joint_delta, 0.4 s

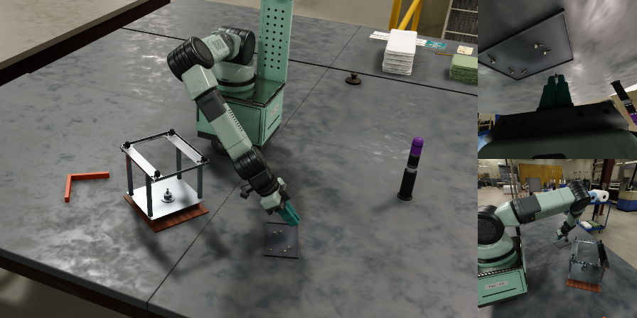R joints 1 74 43 93 -11 21 -72, 406 343 57, -18 58 -80, -98 -16 11, 6. Camera 1627 648 1026, -79 -31 -53, -39 92 4

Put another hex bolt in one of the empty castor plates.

R522345429632647499739501
